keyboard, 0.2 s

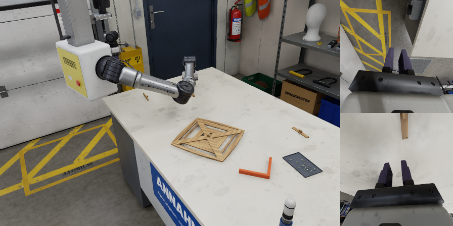R 86 799 1690, -1 100 0, 99 1 17, 24. L -441 687 1982, 0 100 0, 38 0 -93, 16. Base. Camera 896, -3 51 86, 100 6 0

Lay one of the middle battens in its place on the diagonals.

R> d11 f14 w34
